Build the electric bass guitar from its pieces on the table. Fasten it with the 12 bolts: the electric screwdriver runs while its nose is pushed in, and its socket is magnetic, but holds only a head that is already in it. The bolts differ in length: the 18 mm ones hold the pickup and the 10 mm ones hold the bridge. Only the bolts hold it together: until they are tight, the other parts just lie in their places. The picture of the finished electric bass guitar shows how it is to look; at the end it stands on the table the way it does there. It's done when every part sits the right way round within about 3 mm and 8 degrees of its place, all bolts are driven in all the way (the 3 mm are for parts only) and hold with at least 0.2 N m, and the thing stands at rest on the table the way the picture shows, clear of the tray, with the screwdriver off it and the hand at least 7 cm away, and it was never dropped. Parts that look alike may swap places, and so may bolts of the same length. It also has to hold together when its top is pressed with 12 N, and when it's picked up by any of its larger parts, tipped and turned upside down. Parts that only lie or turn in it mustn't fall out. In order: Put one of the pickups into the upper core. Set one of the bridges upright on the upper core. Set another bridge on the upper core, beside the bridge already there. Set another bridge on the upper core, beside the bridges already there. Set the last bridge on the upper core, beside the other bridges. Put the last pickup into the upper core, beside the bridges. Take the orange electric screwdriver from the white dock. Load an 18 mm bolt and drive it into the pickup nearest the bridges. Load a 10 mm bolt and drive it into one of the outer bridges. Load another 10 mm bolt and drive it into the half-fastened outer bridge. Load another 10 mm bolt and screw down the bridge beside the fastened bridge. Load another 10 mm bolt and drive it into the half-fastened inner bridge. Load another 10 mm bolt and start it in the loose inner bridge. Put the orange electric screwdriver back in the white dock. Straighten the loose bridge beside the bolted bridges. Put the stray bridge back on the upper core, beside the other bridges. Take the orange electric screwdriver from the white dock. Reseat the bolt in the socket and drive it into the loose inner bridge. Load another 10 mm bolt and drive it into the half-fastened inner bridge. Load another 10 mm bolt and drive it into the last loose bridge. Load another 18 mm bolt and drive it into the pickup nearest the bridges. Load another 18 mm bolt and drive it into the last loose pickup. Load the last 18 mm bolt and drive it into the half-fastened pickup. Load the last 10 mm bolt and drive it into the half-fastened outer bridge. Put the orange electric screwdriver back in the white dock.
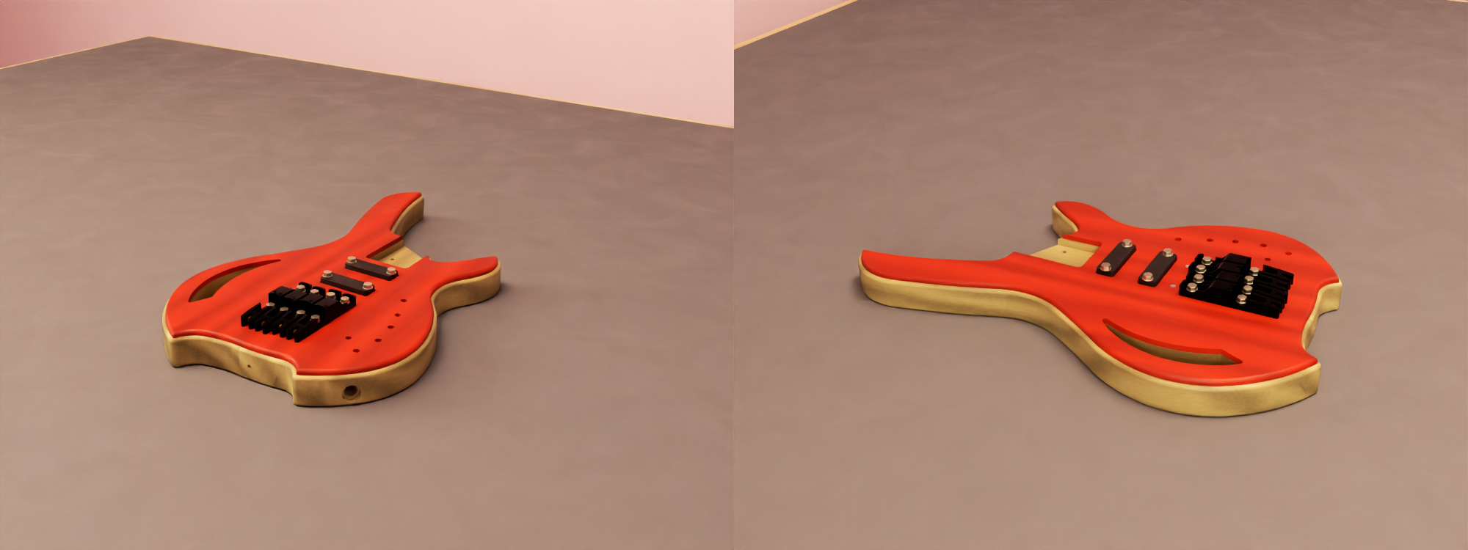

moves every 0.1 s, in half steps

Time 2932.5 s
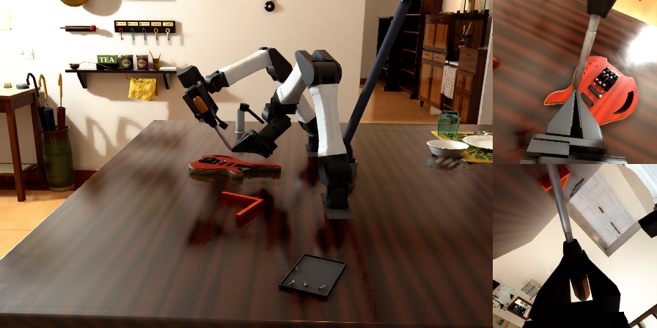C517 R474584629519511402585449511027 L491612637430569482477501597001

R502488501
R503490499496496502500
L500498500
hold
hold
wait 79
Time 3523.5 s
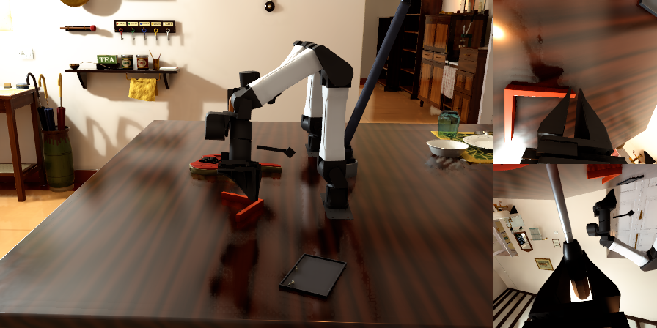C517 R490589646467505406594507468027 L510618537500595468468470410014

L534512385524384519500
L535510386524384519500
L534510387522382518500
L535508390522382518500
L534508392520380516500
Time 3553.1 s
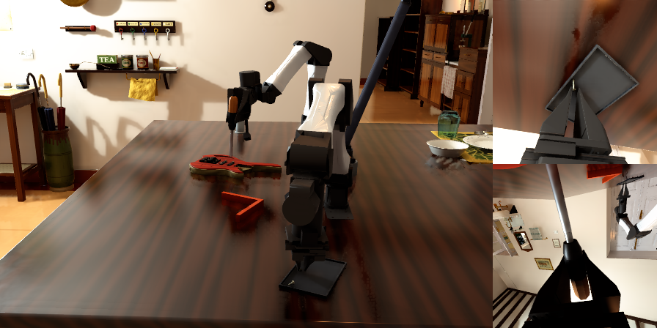C517 R490588646468505406594507468027 L533628472498600499600502503010

L514498500
L511496498
L509496497
hold
hold
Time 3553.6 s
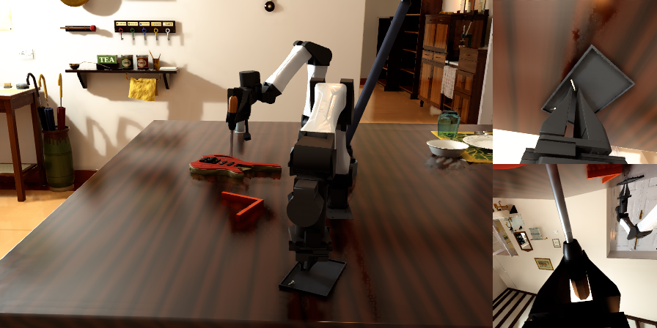C517 R490588646468505406594507468027 L535628473499600499600501503010

hold
hold
hold
hold
hold
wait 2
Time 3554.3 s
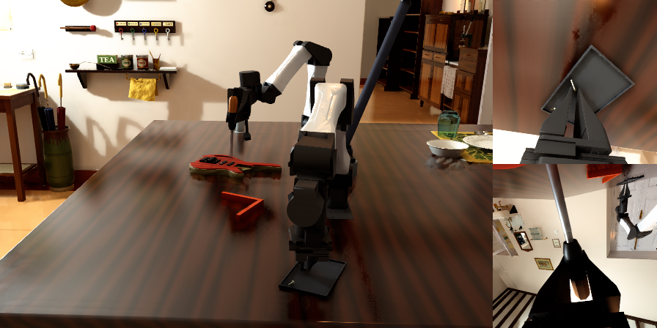C517 R490588646468505406594507468027 L535628473499600499600501503010

hold
L503496495
hold
hold
hold
hold
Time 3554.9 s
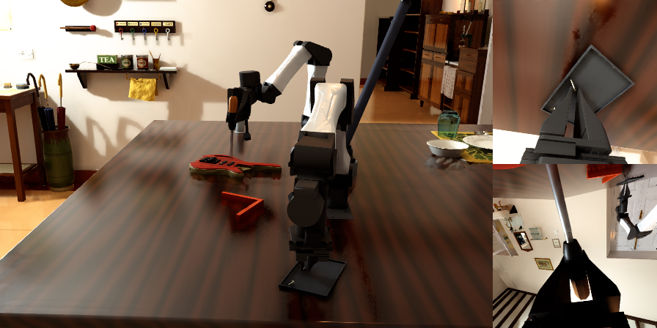C517 R490588646468505406594507468027 L535628473499600499600501503010

hold
hold
hold
hold
hold
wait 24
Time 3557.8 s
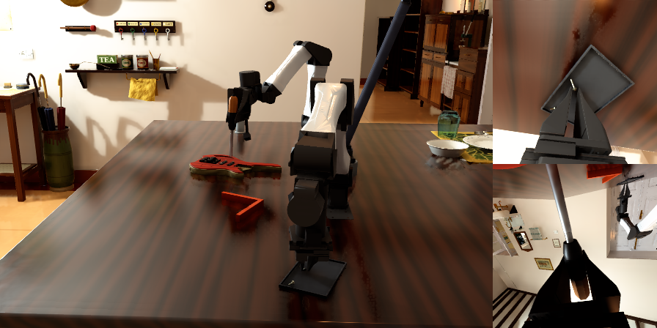C517 R490588646468505406594507468027 L535628472499600499600501503010

hold
hold
hold
hold
hold
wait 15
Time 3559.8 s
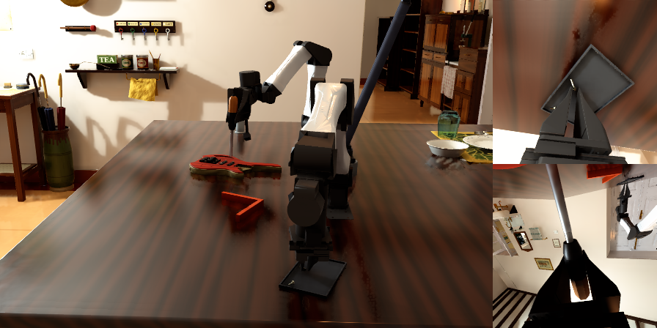C517 R490588646468505406594507468027 L535628472499600499600502503010

hold
hold
hold
hold
hold
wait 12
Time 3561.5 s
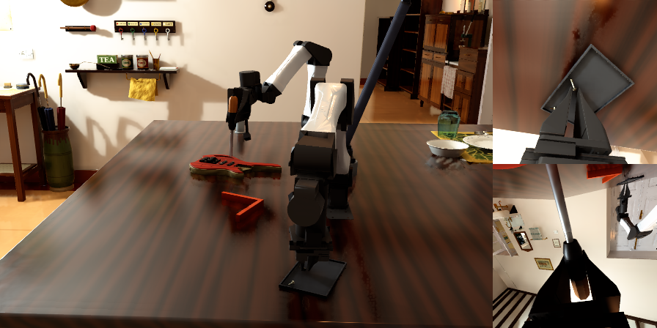C517 R490588646468505406594507468027 L535628472499600499600502503010

hold
hold
hold
hold
hold
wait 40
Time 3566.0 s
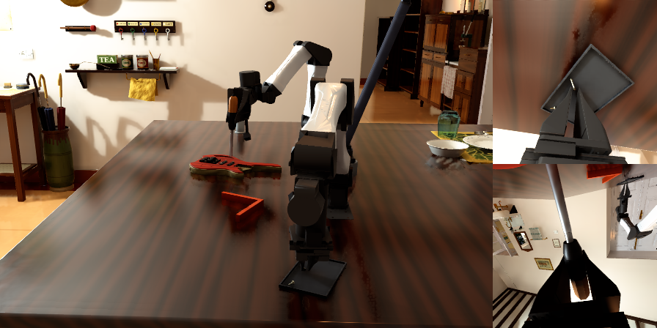C517 R490588646468505406594507468027 L535628472498600499600502503010

L502498497498502499506
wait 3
L504496498
L504494501
L503488502497504501500
L503482507499514502500
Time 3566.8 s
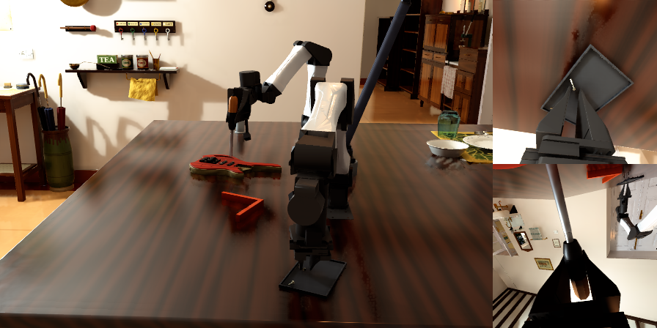C517 R490588646468505406594507468027 L535627473498600499600502502016

L500474507499528502500
L500472507499552502500
L503470507498574503500
L504470508497596505500
L505470506497612505500
